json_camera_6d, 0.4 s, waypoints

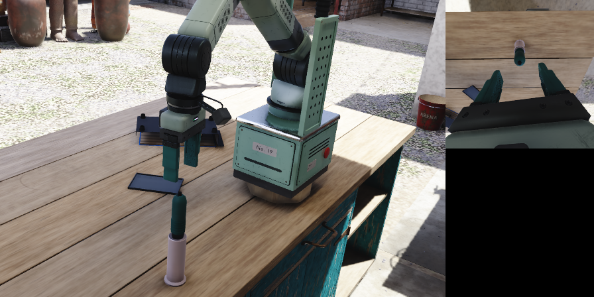R -82 37 993, -8 91 40, -42 33 -84, 70. Camera 1478, 8 -91 -40
{"arm": {"position": [-0.082, 0.037, 0.993], "rotation": [0.904, 0.235, -0.357, -0.420, 0.333, -0.844], "gripper": 0.070}}

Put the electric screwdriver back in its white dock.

{"done": true}
